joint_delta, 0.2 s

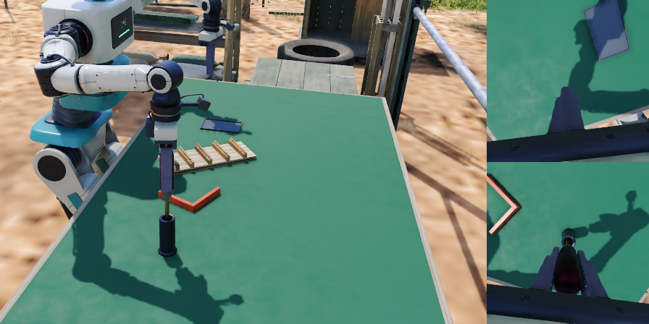R joints 95 72 -83 60 -94 101 -26, 450 -610 963, 0 0 -100, 24 -97 0, 33. L joints 121 71 -120 120 98 -85 -148, 378 330 923, 0 0 -100, -23 -97 0, 0. Torso joints 330. Base. Camera 729 -1654 1598, -9 88 -47, 99 13 6

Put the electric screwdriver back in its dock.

R463508495509511459504467 L500500500500500500500500 B500500500
